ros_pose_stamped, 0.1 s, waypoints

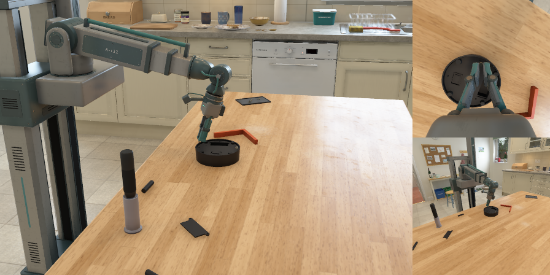R 531 -14 78, -27 -11 -96, -47 88 3, 8. Base. Camera 947 -1537 674, -24 90 -36, 97 25 -2
pose: {position: {x: 0.5313, y: -0.0141, z: 0.0780}, orientation: {x: 0.244, y: -0.958, z: 0.022, w: 0.147}}
gripper: {position: 0.0083}
base: {forward: 0.0000, left: 0.0000, turn_left: 0.000}

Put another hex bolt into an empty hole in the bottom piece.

pose: {position: {x: 0.5315, y: -0.0163, z: 0.0633}, orientation: {x: 0.242, y: -0.959, z: 0.025, w: 0.145}}
gripper: {position: 0.0000}
base: {forward: -0.0001, left: -0.0004, turn_left: 0.000}
